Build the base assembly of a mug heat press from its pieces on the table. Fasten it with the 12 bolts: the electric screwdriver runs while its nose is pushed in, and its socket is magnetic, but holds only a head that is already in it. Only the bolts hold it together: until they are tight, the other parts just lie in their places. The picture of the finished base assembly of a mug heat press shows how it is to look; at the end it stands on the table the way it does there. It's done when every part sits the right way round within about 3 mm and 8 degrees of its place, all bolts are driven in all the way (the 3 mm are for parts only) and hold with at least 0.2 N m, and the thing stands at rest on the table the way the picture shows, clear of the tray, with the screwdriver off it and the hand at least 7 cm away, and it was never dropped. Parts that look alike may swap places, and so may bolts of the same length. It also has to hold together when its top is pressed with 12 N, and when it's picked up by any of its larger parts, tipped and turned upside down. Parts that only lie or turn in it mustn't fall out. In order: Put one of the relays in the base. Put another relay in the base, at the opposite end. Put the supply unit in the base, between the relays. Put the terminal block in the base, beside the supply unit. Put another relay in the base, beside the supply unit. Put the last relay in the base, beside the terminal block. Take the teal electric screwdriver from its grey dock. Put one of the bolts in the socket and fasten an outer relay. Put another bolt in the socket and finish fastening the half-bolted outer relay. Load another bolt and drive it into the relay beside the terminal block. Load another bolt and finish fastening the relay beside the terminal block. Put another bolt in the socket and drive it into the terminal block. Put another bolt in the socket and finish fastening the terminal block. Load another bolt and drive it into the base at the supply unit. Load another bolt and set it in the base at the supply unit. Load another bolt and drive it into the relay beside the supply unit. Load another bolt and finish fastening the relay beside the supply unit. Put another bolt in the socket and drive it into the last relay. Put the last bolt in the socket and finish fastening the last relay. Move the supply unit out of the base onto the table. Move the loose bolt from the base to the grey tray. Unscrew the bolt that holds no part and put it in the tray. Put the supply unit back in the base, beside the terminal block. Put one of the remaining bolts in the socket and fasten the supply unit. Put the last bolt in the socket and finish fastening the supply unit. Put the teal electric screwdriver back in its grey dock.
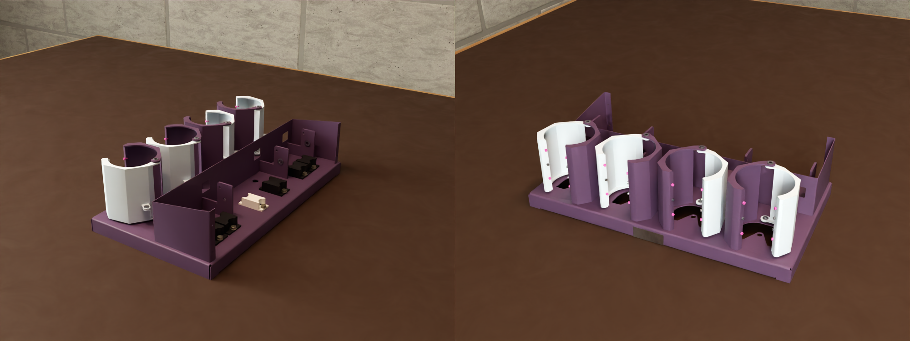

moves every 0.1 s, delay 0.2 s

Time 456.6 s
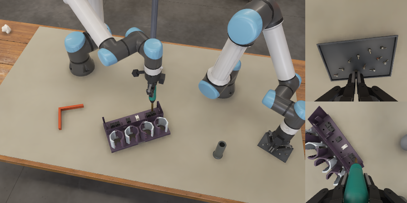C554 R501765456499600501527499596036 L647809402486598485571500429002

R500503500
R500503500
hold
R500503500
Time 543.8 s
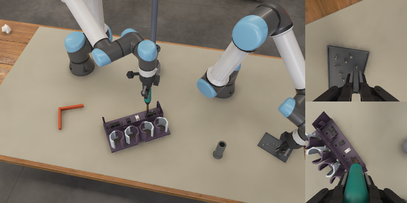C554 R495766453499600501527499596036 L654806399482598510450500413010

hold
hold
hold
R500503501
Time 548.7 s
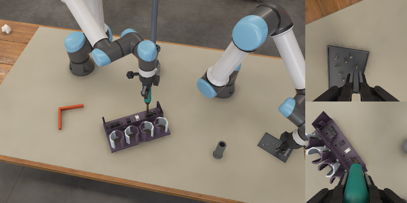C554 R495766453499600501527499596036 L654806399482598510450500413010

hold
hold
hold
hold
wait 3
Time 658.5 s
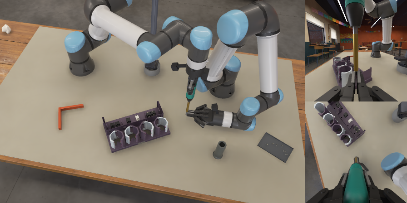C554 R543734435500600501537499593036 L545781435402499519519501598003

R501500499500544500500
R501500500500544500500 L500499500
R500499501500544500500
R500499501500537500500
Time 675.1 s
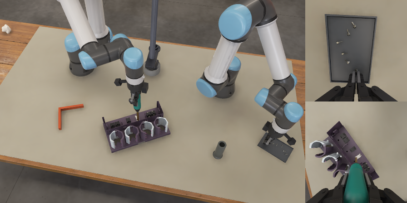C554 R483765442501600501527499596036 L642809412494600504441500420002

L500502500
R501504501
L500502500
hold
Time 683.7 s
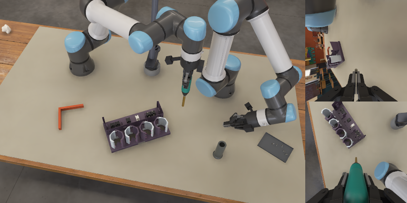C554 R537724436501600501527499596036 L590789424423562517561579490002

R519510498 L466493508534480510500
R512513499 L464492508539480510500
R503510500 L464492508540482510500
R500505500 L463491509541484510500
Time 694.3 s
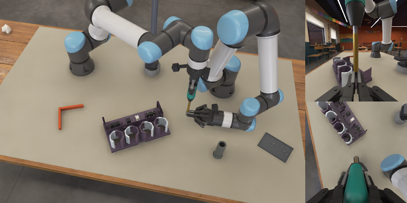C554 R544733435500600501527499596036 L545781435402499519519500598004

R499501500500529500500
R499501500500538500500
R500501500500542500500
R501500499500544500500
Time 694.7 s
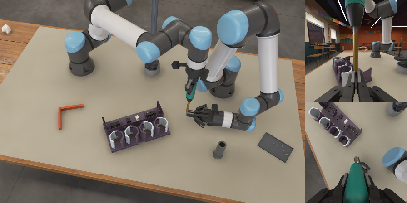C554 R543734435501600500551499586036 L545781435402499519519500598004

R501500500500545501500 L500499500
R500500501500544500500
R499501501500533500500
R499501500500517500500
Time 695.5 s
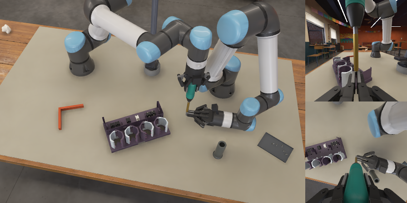C554 R543734435500600500599500514036 L545781435402499519519500598003

R501500501500453500500
R501500501500453500500
R500500500500461500500
R500498500500471500500
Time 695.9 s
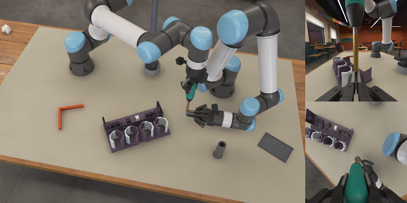C554 R543734435500600501567500574036 L545781435402499519519500598003

R500495500500484500500
R500492500500494500500
R500490500
R500489500
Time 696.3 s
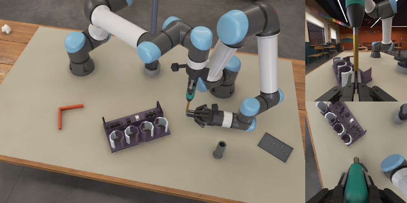C554 R543733435500600501528499596036 L545781435402499519519500598004

R500492500
hold
hold
hold
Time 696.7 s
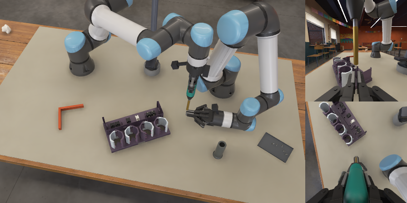C554 R543730435500600501527499596036 L545781435402499519519500598004

hold
hold
hold
hold
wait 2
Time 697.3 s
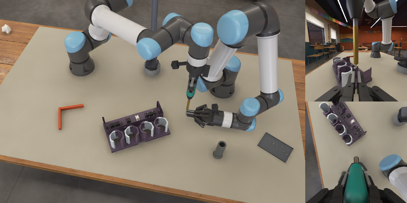C554 R543730435500600501527499596036 L545781435402499519519500598004

hold
hold
hold
hold
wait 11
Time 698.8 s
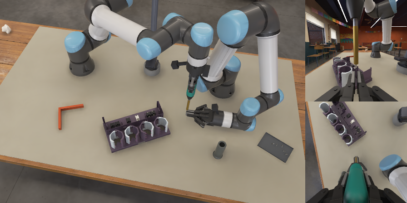C554 R543730435500600501527499596036 L545781435402499519519500598004

hold
hold
hold
hold
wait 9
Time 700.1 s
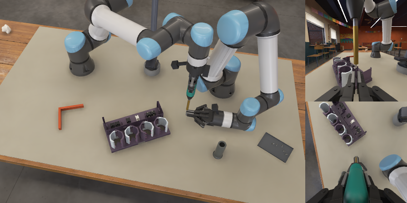C554 R543730435500600501527499596036 L545781435402499519519500598004

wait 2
R496497501 L505500499500500500506
R488494502 L516500497
R476495503 L527501495496500498500
R462502504 L535504492489500494500
R452507506 L542506490481501489500
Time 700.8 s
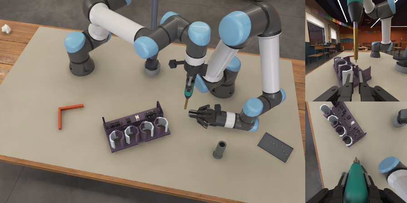C554 R539729436500600501527499596036 L550781434402499519519501598010

R449508507 L547508488474503485500
R448508507499500500500 L550509487470505482500
R448509506 L550510487470507482500
R448508507 L552510486470509481500
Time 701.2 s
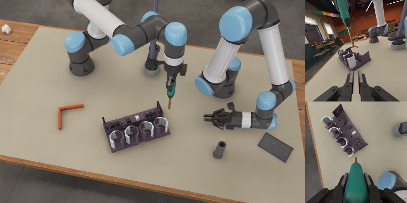C554 R519732438501600501527499596036 L569784429404522517523528593010

R449508507 L552510486470511480500
R449508507 L552510486471513479500
R449509506 L552510486473516479500
R449510506 L553510486474518478500
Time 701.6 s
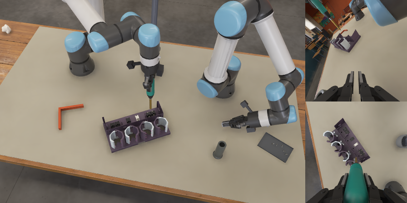C554 R496737441501600500527499596036 L592788423417554512546556569010

R451511506 L553509486476519478500
R459516505 L552509487478521478500
R473524503 L553509486479523477500
R486531501 L553509486482523476500
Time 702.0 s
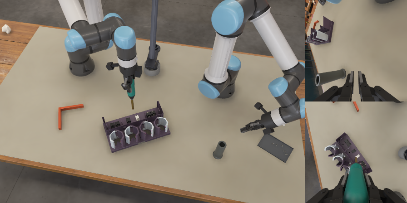C554 R475742444501600500527499596036 L614792417439579507577556531010

R495532500 L553509485484524476500
R499528500 L553509486486525476500
R500520500 L551508487489525476500
R500512499 L544511489491522478500
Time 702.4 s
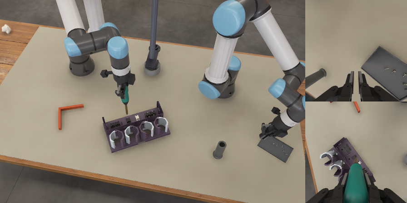C554 R469756445501600501527499596036 L637796411469595500595530488010

L531519491494516483500
L518521495497509489500
L507518498
L501512499499501498500
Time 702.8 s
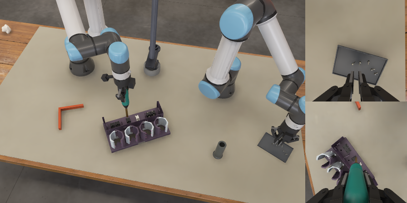C554 R469760444501600500527500596036 L654802407495600494591503459010

L500506499
hold
hold
hold
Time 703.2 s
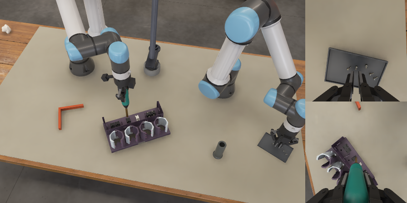C554 R469760444501600500527500596036 L655806407497600494591500458010

hold
hold
hold
hold
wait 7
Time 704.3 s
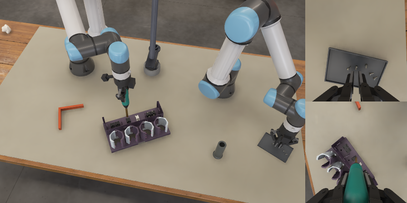C554 R469760444501600500527499596036 L655806407497600493591500458010

hold
hold
hold
hold
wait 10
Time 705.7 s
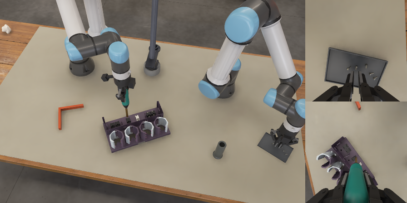C554 R469760444501600500527500596036 L655806407497600493591500458010

hold
hold
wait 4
R500502501 L500503500
R500504501 L501506500
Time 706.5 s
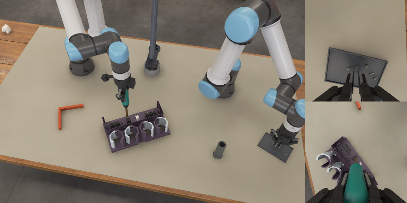C554 R469760444501600500527500596036 L655806407497600493591500458010

R500505501 L501507500
R500503501 L501505500
R501502500 L501504500
hold
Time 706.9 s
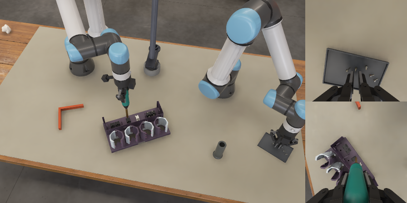C554 R469762445501600500527499596036 L655808407497600493591500458010

R500500499 L501501500
R499500498 L501501500
R498500499
R498499501
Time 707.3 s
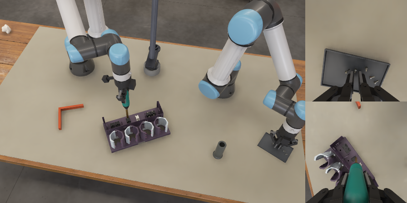C554 R469763445501600500527500596036 L656809407497600494591500458010

R500499502
R502499502
R502499500
R501499499
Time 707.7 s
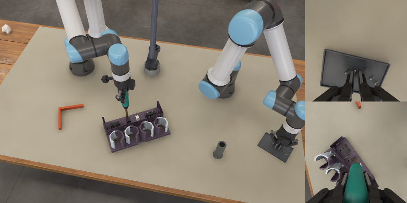C554 R469763445501600500527500596036 L656810407497600493591500458010

R500499498
R498499499
R498499500500500499500
R499499502
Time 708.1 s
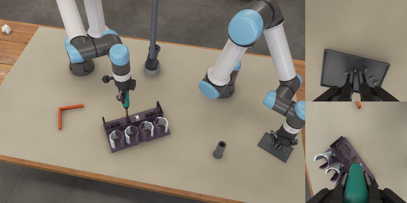C554 R469763444500600501527499596036 L656810407497600493591500458010

R501499502
R502499501
R502499499
R501500498
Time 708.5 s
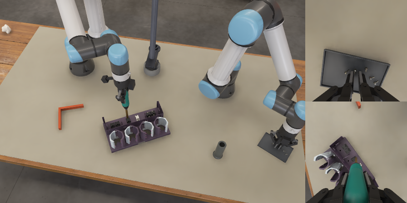C554 R469763445501600500527500596036 L656810407497600493591500458010

R500500499
R499500500
hold
hold
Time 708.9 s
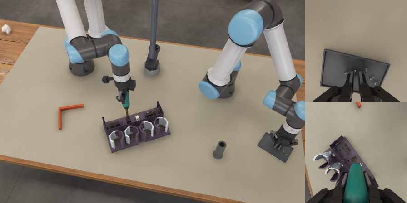C554 R469764444501600501527499596036 L656810407497600493591500458010

hold
hold
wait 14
L500500500500500500490
R500501500
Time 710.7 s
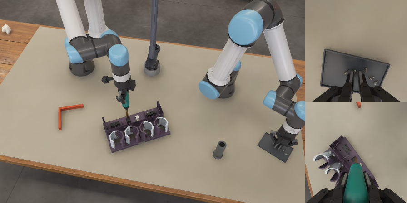C554 R469764445501600501527499596036 L656810407497600493591500458010

R500504500
R500504500
R500504500
R501504500
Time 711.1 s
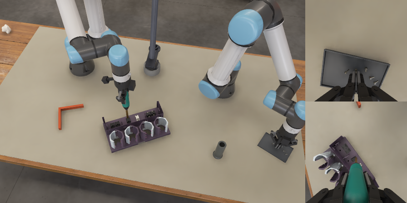C554 R469764444501600501527499596036 L656809407497600493591500458002

hold
R500503501
hold
R499503501
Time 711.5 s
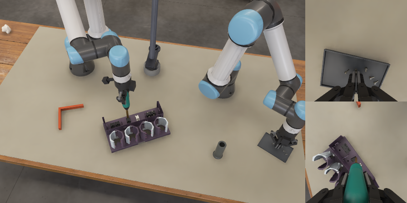C554 R469765444501600501527499596036 L656809407497600493591500458002

R499505501
R499503500
R499503499 L500501500500500500506
R500503499
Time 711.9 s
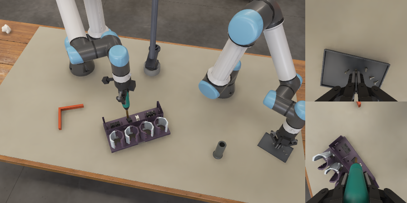C554 R469765445501600500527499596036 L656809407497600493591500458002

R501503500 L500502500
L499503500
L499503500
R500505501
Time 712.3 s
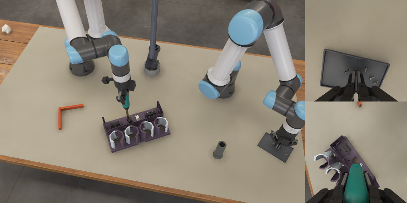C554 R469765444501600500527500596036 L656810407497600493591500458003

hold
hold
R499505501
hold
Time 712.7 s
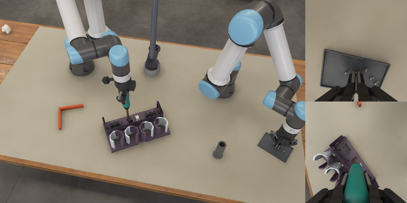C554 R469765444501600500526500596036 L656810407498600494591500458003

R499506501
hold
hold
R500506501
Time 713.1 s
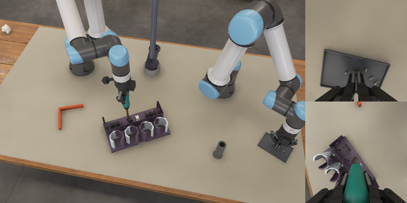C554 R469765444501600500526500596036 L656810407498600494591500458003

hold
hold
R500507501
hold
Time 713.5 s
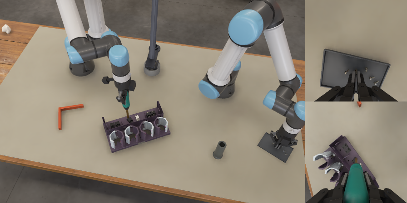C554 R469765444501600500526500596036 L656810407498600494591500458002

hold
hold
hold
hold
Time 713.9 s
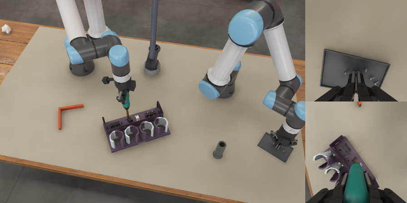C554 R469765444501600500526500596036 L656810407498600494591500458002

R499508501
hold
hold
hold
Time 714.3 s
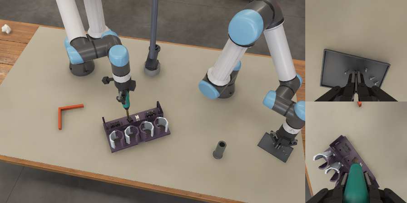C554 R469765444501600500526500596036 L656810407498600494591500458002

hold
hold
hold
hold
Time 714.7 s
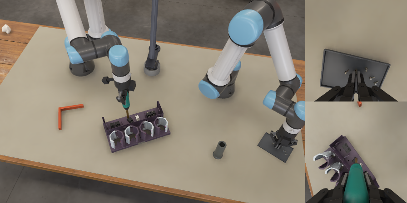C554 R469765444501600500526500596036 L656810407498600494591500458002

hold
hold
hold
hold
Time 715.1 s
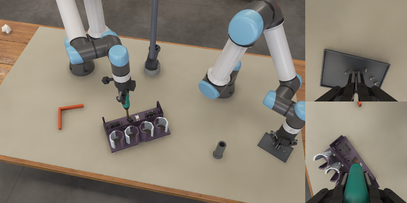C554 R469765444501600500526500596036 L656810407498600494591500458002

R500507501
R501501500
R501494499
R501492499
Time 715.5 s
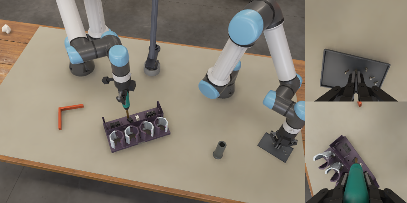C554 R469765444501600500526500596036 L656810407498600494591500458002

R500495500
R499497501
R498499501
R499499501
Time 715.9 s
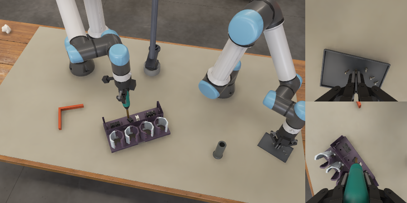C554 R470763444501600501527499596036 L656810407498600494591500458002

hold
hold
hold
hold
hold
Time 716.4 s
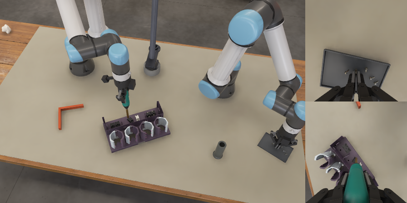C554 R469763444501600501527499596036 L656810407498600494591500458002

hold
R500500500
hold
R500500500
R500500500
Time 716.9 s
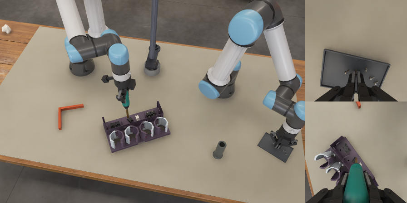C554 R469763444501600501527499596036 L656810407498600494591500458002

hold
R500501500
hold
R500499500
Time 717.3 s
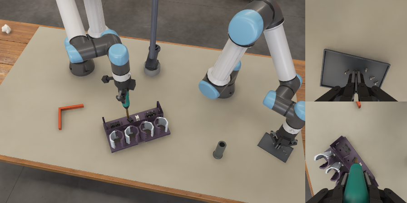C554 R469763444501600501527499596036 L656810407498600494591500458002

hold
R500500500
hold
hold
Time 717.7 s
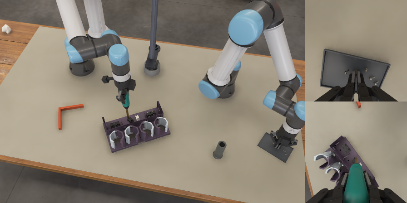C554 R469763444501600501527499596036 L656810407498600494591500458002

R500500500
hold
R500500500
R500501500
hold
